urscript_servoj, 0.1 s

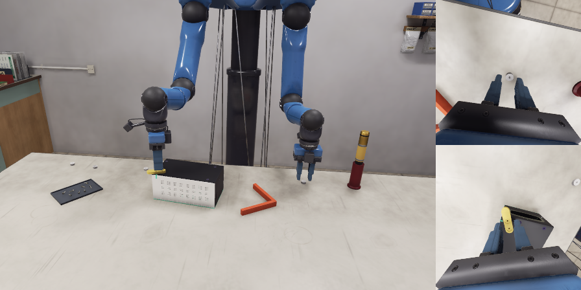R joints 3 34 71 0 -105 -111, 632 -246 127, 1 0 -100, -95 -30 -1, 26. L joints 7 6 97 0 -102 -7, 469 263 32, -1 0 -100, 0 100 0, 30. Torso joints 677. Base. Camera 1563 54 609, -91 -10 -39, -11 99 1
servoj([0.0560, 0.6002, 1.2378, 0.0026, -1.8346, -1.9288]) # right
rq_move(184) # right
servoj([0.1246, 0.1024, 1.6849, -0.0017, -1.7845, -0.1222]) # left
rq_move(174) # left
set_torso([0.677])
set_base([0.000, 0.000, 0.0000])

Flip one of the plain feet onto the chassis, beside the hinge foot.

servoj([0.0561, 0.6005, 1.2370, 0.0026, -1.8341, -1.9290]) # right
servoj([0.1277, 0.0865, 1.6721, -0.0027, -1.7548, -0.1258]) # left
set_base([0.000, 0.000, 0.0001])
